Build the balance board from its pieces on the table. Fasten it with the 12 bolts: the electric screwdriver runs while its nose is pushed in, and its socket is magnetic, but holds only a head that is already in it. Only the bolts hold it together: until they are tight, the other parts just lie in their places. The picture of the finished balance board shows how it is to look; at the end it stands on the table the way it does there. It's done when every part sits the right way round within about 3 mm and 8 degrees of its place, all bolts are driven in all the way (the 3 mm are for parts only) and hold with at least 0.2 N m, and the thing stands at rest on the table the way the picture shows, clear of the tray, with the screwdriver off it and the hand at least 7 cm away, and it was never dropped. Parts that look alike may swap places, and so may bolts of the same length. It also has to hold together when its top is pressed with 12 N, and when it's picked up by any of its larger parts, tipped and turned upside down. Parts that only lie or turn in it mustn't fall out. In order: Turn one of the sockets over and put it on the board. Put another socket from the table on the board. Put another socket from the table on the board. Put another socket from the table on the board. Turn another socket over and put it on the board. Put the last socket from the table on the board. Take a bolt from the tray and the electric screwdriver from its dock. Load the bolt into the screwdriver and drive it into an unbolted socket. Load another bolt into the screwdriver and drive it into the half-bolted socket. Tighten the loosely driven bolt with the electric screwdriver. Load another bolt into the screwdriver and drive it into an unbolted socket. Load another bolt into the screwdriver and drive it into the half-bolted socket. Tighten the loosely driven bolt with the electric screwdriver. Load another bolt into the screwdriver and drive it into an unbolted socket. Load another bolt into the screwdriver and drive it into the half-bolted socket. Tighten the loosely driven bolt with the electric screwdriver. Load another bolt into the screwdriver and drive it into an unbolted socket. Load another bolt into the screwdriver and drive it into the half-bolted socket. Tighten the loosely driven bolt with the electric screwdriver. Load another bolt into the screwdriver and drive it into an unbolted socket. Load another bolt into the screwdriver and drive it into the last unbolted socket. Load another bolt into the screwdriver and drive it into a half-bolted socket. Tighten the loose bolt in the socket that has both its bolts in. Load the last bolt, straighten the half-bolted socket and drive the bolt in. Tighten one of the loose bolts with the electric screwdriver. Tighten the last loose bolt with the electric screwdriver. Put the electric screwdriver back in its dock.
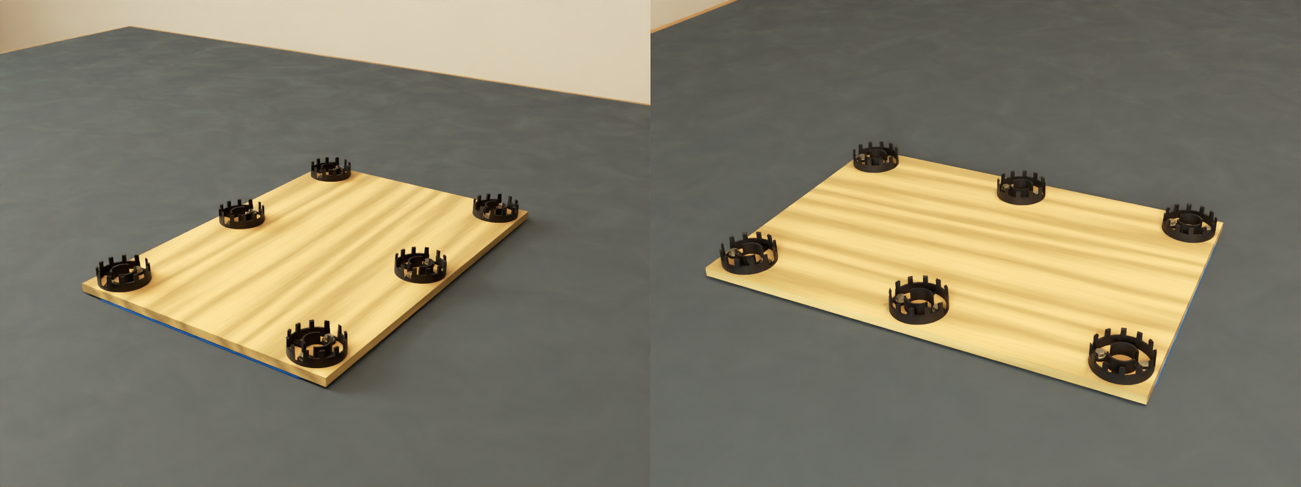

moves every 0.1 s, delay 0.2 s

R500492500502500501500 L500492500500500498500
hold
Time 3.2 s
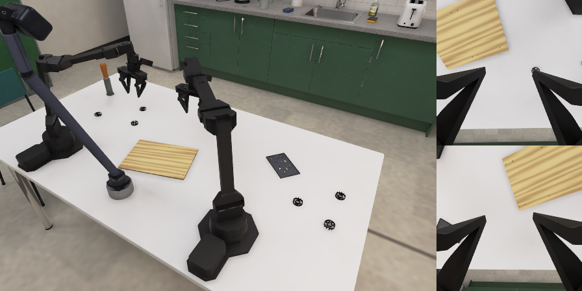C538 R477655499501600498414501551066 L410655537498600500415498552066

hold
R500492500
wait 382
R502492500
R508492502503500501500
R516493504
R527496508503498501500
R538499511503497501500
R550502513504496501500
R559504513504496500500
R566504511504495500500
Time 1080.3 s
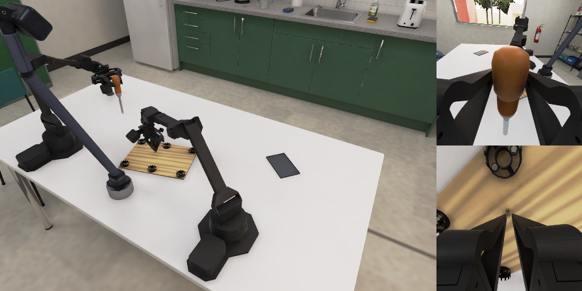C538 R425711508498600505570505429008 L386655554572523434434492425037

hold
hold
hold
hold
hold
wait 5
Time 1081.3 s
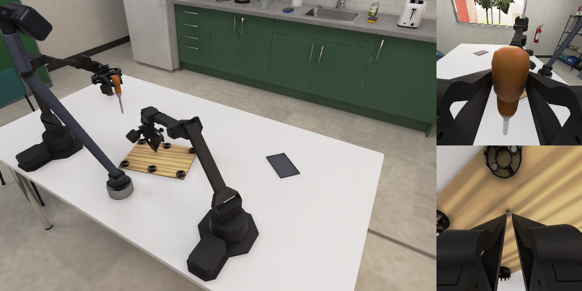C538 R425711508498600505570505429008 L386655554572523434434492425037

hold
hold
hold
hold
hold
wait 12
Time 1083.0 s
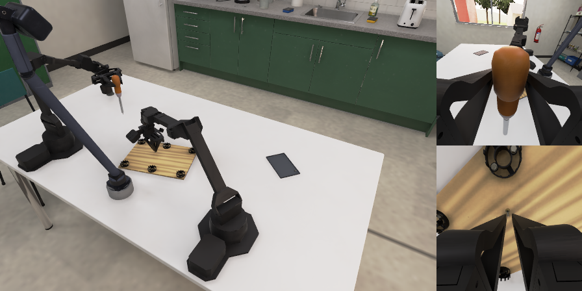C538 R425712508498600504570504429008 L386655554572523434434492425037

hold
hold
hold
hold
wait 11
R495497500
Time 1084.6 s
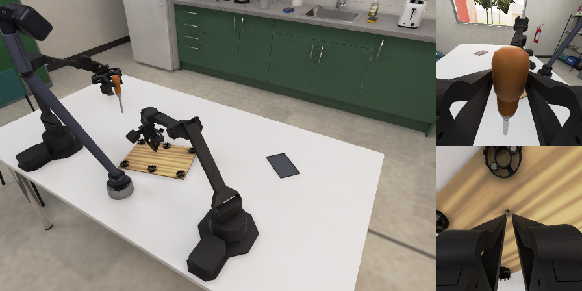C538 R425712508498600504570504429008 L386655554572523434434492425037

R493501500
R493503500
R494502500
R495499500
hold
R496497500
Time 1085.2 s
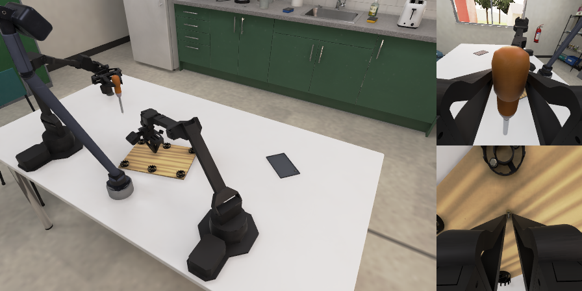C538 R425714508498600504571504429008 L386655554572523434434492425037

R497497500
hold
hold
hold
hold
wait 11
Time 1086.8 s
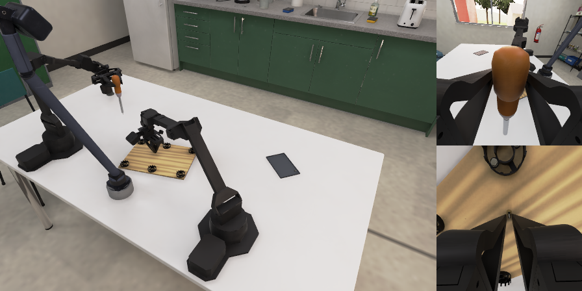C538 R425714508498600505571504429007 L386655554572523434434492425037

hold
hold
hold
hold
hold
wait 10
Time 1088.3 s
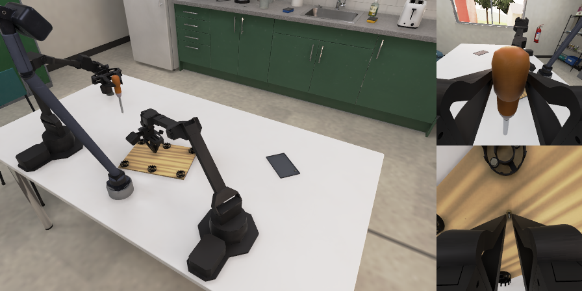C538 R425714508498600505571504429007 L386655554572523434434492425037

hold
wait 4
R497497500501500501493
hold
hold
R497496500
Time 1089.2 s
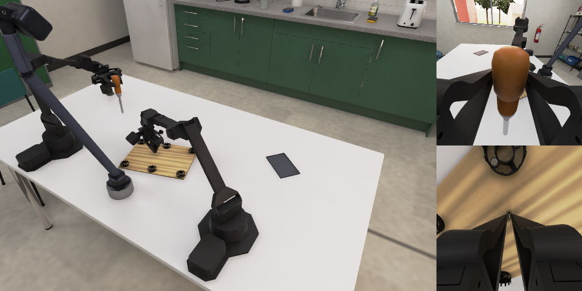C538 R425714508498600505571505429002 L386655554572523434434492425037

hold
hold
hold
hold
hold
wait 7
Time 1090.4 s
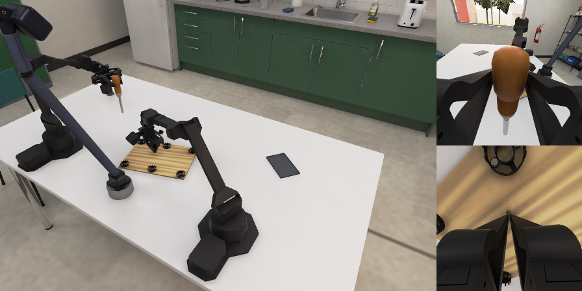C538 R425714508498600505571505429002 L386655554572523434434492425037

hold
hold
hold
hold
hold
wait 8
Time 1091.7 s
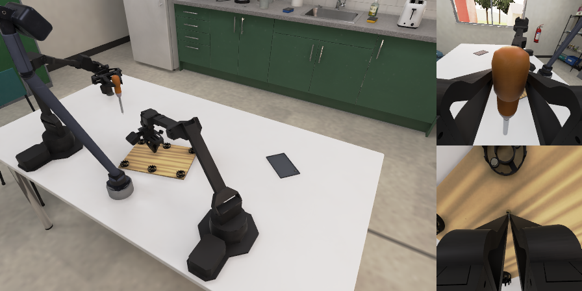C538 R425714508498600505571505429002 L386655554572523434434492425037

hold
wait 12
R497491501502500501500
R495480504503500503500
R494468506504500504500
R496459507504501504500
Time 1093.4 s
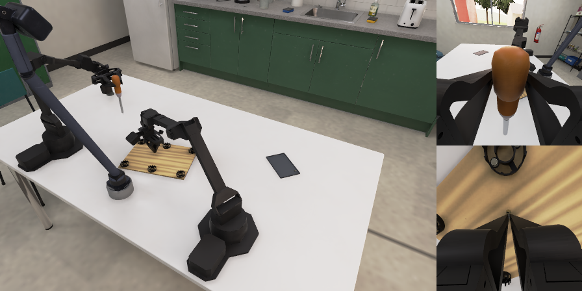C538 R425714508498600505571505429002 L386655554572523434434492425037

R498451508505504504500
R502446509505507505500
R506447509504511505500
R513454508503515505500
R518461507502519506500
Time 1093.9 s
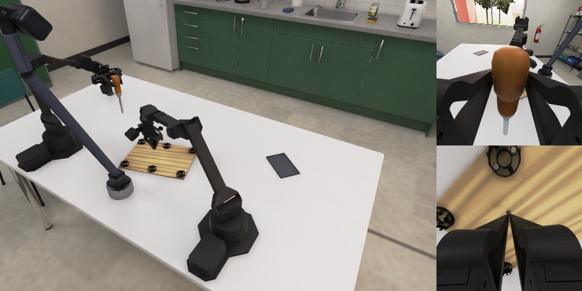C538 R425707508498600505567505426002 L386655554572523434434492425037

R520465507501522506500
R521470507501524506500
R521471507501525506500
R522472507501526506500
R522473506501526507500
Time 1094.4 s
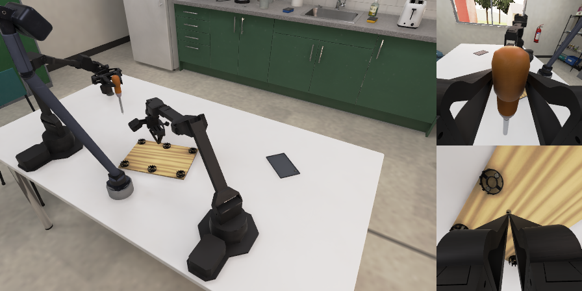C538 R432701509496600503546505412002 L386655554572523434434492425037

R523474506501526507500
R522475505500526506500
R521475504500525506500
R520475503500525506500
R520475503501525506500
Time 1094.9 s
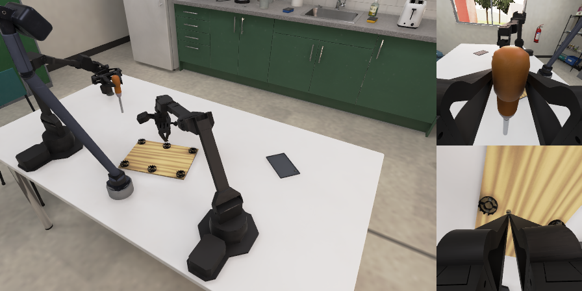C538 R441698510492600502509502400002 L386655554572523434434492425037

R521475502501526506500
R522476502500526506500
R523477502500526506500
R523477502500525505500
R522478501500525505500
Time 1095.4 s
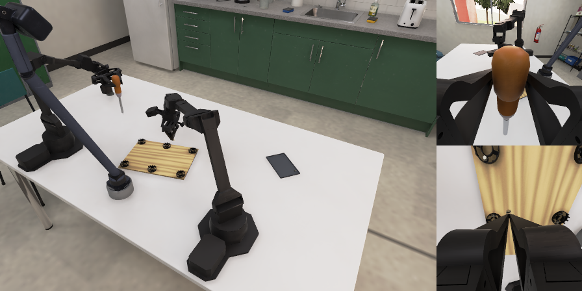C538 R449696510488599501475498403002 L386655554572523434434492425037

R520479500500525505500
R520479499500525506500
R520479499500526505500
R520478499500526505500
R520478498500526505500
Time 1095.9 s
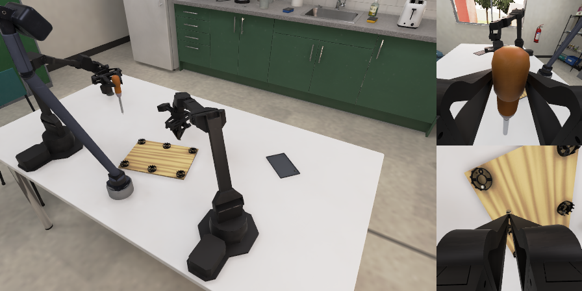C538 R456694509485599501447493415002 L386655554572523434434492425037

R520479497500525505500
R520480497499525505500 L503492501
R521482497499525505500 L508492503501500498500
R521483496499526505500 L516493505502500499500
R520483496499526505500 L527493506
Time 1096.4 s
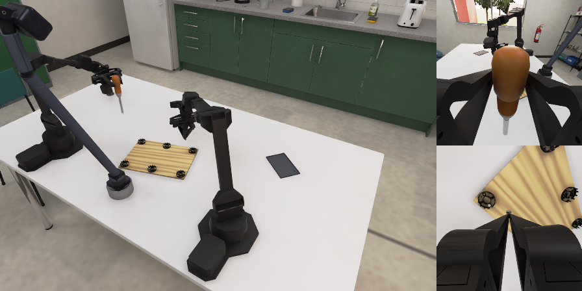C538 R464692507482598501422487439002 L386655554572523434434492425037

R519482496499525505500 L539492506504500498500
R519482496499525505500 L551492504504501498500
R519482496499525505500 L560492502505501497500
R519483495499526505500 L568493498505500497500
R519484494499526505500 L572493494505500496500
